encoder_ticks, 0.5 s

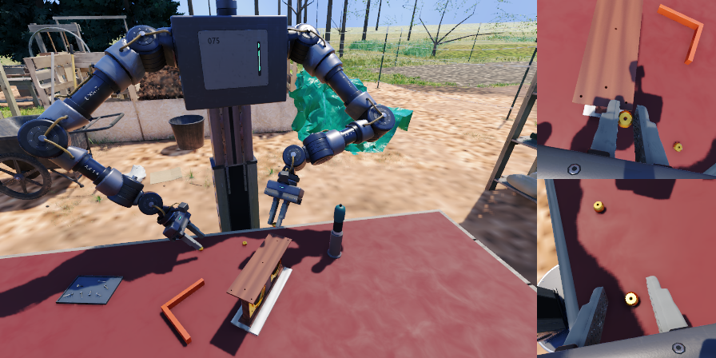R joints 42 52 -117 104 5 -12 -142, 297 -207 43, 19 61 -77, 95 -30 0, 44. L joints 46 30 -91 113 -22 -52 -104, 430 26 161, 43 -47 -77, -74 -67 0, 17. Torso joints 906. Base. Camera 1040 -177 665, -84 26 -48, 30 95 -2
2527,2639,715,3237,2111,1917,432,44,2571,2388,1012,3334,1794,1461,868,17,906,0,0,2048

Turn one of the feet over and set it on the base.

2527,2639,715,3237,2111,1917,433,44,2572,2379,1015,3323,1792,1464,871,0,906,0,0,2048
